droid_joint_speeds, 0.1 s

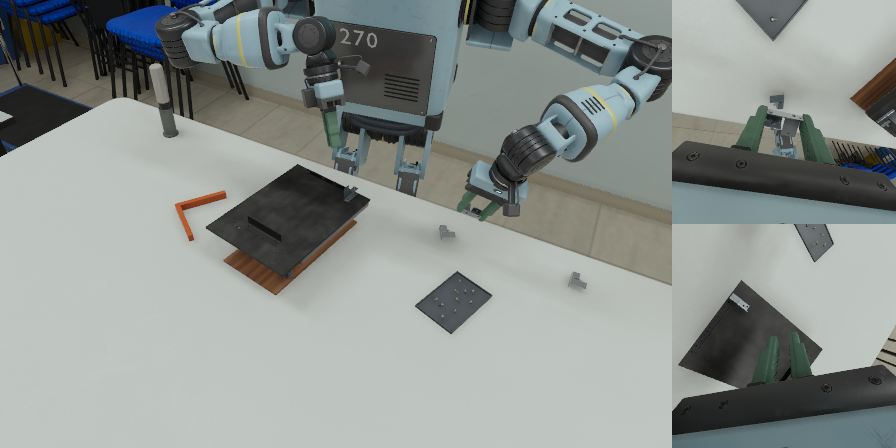R joints 90 27 -78 124 -115 84 -33, 391 -11 273, 28 30 -91, 75 53 41, 14. L joints 86 70 -94 113 -82 69 43, 351 298 144, -18 -32 -93, 10 -95 30, 42. Torso joints 493. Base. Camera 1220 262 826, -71 -22 -67, -32 95 3

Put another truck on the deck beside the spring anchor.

[0.14, -0.21, -0.06, 0.38, -0.27, -0.01, -0.21, 0.87, 0.01, -0.32, 0.18, -0.20, 0.64, 0.05, 0.77, 0.71, 0.000, 0.000, 0.000, 0.00]
